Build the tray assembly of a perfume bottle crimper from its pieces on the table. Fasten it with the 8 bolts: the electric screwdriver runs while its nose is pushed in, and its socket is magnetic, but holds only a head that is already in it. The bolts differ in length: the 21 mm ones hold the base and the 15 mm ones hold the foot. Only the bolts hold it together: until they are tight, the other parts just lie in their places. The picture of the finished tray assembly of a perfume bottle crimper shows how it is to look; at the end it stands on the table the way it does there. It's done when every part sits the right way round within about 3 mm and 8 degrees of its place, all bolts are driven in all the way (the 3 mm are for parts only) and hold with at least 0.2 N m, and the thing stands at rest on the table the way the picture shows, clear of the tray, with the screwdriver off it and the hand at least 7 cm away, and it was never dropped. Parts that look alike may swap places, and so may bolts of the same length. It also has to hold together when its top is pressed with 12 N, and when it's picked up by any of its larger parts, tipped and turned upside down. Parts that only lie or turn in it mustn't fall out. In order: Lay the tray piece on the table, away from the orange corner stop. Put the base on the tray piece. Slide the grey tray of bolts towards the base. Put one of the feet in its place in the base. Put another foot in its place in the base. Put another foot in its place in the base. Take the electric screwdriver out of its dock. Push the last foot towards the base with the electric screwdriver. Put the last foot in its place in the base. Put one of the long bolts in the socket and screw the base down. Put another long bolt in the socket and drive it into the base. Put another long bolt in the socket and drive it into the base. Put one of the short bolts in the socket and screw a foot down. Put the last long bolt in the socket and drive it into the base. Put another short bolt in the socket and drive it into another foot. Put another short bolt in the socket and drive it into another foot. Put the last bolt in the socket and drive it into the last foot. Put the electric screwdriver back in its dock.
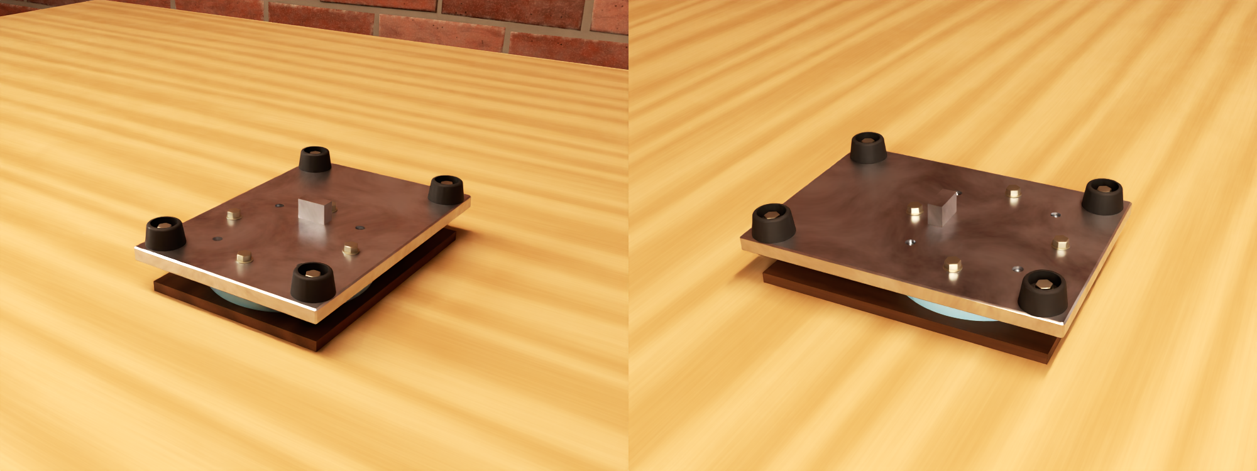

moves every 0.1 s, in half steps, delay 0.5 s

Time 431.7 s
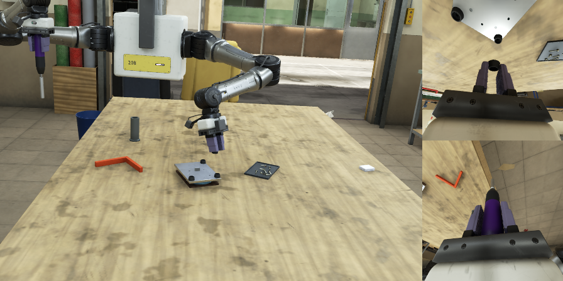C519 R364566640501600500400501506032e311557691 L528639614525594477566500575019e569577684

B504529559
B505524550
B505518540
B504513530
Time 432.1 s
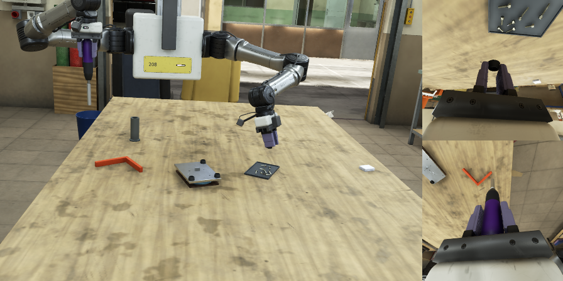C519 R410566626501600501401501483032e346557663 L575639637530594484548500588019e599577715

B503508520
B502504509
hold
hold
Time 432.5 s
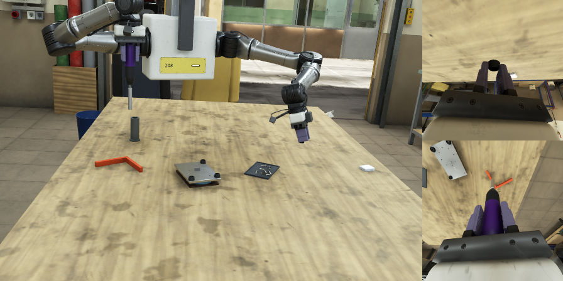C519 R442566621501600501405501468032e373557648 L604639657532594488534500594019e615577738

hold
hold
hold
hold
